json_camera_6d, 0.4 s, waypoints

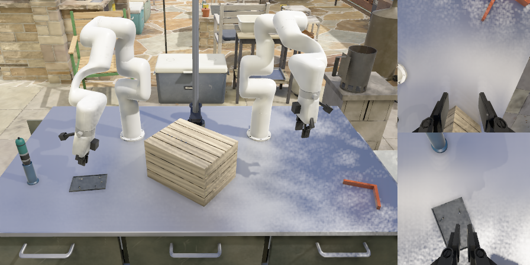R -484 111 1448, -25 78 57, 23 -53 82, 11. L 417 -15 1389, 0 85 53, 18 52 -83, 50. Camera 976, 0 -85 -53
{"right": {"position": [-0.484, 0.111, 1.448], "rotation": [-0.940, -0.338, 0.052, 0.235, -0.526, 0.817], "gripper": 0.011}, "left": {"position": [0.417, -0.015, 1.389], "rotation": [0.984, -0.093, 0.153, 0.179, 0.524, -0.833], "gripper": 0.050}}

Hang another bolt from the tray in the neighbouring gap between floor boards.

{"right": {"position": [-0.514, 0.165, 1.476], "rotation": [-0.951, -0.309, 0.001, 0.170, -0.521, 0.836], "gripper": 0.011}, "left": {"position": [0.417, -0.015, 1.389], "rotation": [0.984, -0.093, 0.154, 0.180, 0.524, -0.833], "gripper": 0.050}}
